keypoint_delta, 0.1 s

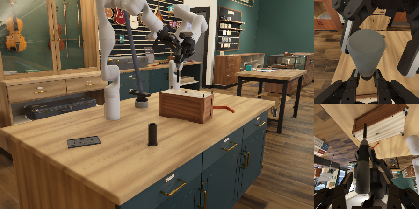R 101 21 1399, 66 65 38, -50 0 86, 64. L 125 86 1409, -46 65 -60, -79 0 61, 30. Camera 464, 0 24 97, 100 -1 0

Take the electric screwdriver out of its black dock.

R460502474492505506498506491 L460486474533500473486500512
